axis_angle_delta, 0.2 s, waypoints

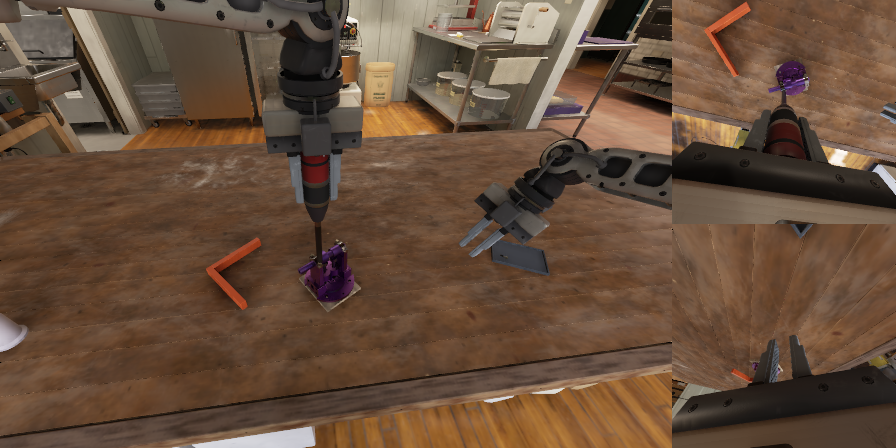R 472 -330 82, 3 49 -87, -86 -44 -27, 17. L 450 -25 254, 1 0 -100, 3 -100 0, 37. Base. Camera 124 -11 470, 75 -10 -65, -13 -99 0

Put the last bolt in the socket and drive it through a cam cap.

right position: 0.6 -2.0 -0.5; rotation: -0.30 0.42 -0.86 15.8
left position: 0.0 0.0 0.1; gripper: 0.0
base: 0.0 0.0 0.0
